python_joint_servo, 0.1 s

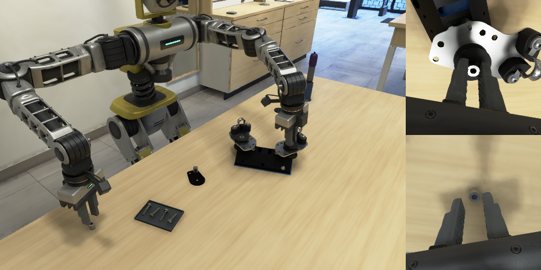R joints 98 95 -115 96 -93 73 -18, 318 -532 46, 0 0 -100, 33 -94 0, 24. L joints 92 -6 -112 36 -80 85 -145, 582 49 103, 2 20 -98, 10 98 20, 14. Torso joints 356. Base. Camera 919 -796 638, -55 66 -51, 77 64 0
right.servo_j([1.712, 1.662, -2.014, 1.680, -1.618, 1.270, -0.315])
right.gripper.move(0.024)
left.servo_j([1.612, -0.100, -1.951, 0.625, -1.401, 1.491, -2.538])
left.gripper.move(0.014)
torso.move(0.356)
base.move(0.000, 0.000, 0.000)

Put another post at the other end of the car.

right.servo_j([1.712, 1.662, -2.014, 1.679, -1.617, 1.270, -0.316])
left.servo_j([1.618, -0.016, -1.908, 0.719, -1.371, 1.439, -2.531])
left.gripper.move(0.000)
